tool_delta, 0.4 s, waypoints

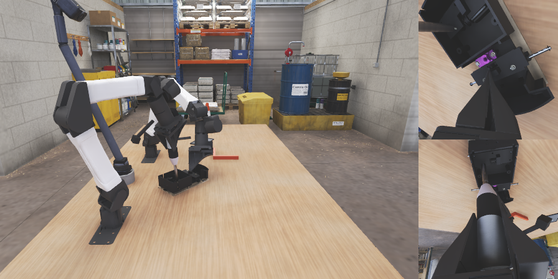R -148 310 908, 31 88 37, -77 0 64, 36. L -82 435 1007, -2 90 -43, 5 43 90, 0. Camera 498, 0 30 96, 100 1 0

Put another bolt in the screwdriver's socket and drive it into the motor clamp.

R493500505500506500490 L500500500
